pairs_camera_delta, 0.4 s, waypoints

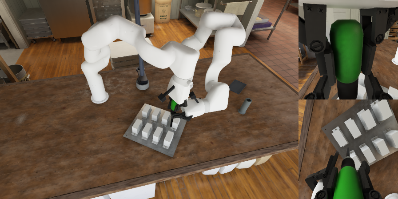R 124 24 810, -9 73 68, -54 -61 58, 34. L 124 57 846, -98 15 -15, -21 -69 69, 55. Camera 1624, 0 -70 -71

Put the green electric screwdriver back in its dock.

R: position x=+0 y=-1 z=-1 grip=-34 | L: position x=-2 y=+0 z=+0 rotation rx=+0.0 ry=+0.0 rz=-0.1 grip=-40
